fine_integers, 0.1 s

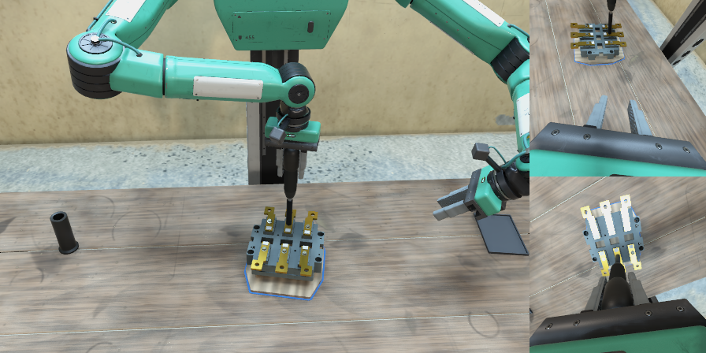R 436 6 237, 1 0 -100, -26 -97 0, 35. L 545 315 210, -35 -60 -72, -87 49 1, 36. Camera 1298 -93 864, -80 4 -60, 5 100 0
43577,568,23740,31111,-4061,112,3502,54464,31524,20990,12270,-20923,4855,3573

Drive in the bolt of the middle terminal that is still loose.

43623,449,23467,31182,-4072,124,43,54466,31518,20992,12273,-20940,4864,3573
